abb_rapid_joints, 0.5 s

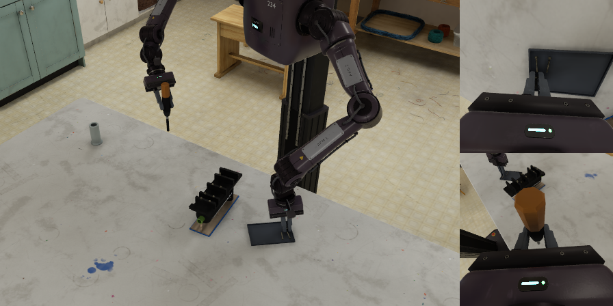R joints 44 81 -79 109 -28 23 39, 407 -220 238, 20 74 -65, 97 -26 0, 28. L joints 23 57 -63 81 -57 -28 -26, 326 372 18, -10 7 -99, 81 -57 -13, 6. Torso joints 888. Base. Camera 1302 1258 1332, -50 -62 -61, -78 62 1
T_ROB_R: MoveAbsJ [44.4,81.2,-79.4,108.8,-28.4,23.3,39.1], vmax, fine, tool0;
T_ROB_R: g_MoveTo 27.7;
T_ROB_L: MoveAbsJ [22.6,57.2,-62.7,81.1,-57.3,-28.1,-25.8], vmax, fine, tool0;
T_ROB_L: g_MoveTo 6.0;
Set_torso [888.4];
Set_base [0.0,0.0,0.0];

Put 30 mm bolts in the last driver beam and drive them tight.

T_ROB_R: MoveAbsJ [44.4,81.3,-79.4,108.9,-28.4,23.4,39.2], vmax, fine, tool0;
T_ROB_R: g_MoveTo 0.4;
T_ROB_L: MoveAbsJ [20.8,65.9,-61.5,92.4,-50.7,-16.6,-42.0], vmax, fine, tool0;
T_ROB_L: g_MoveTo 3.5;
Set_base [0.0,0.1,0.0];
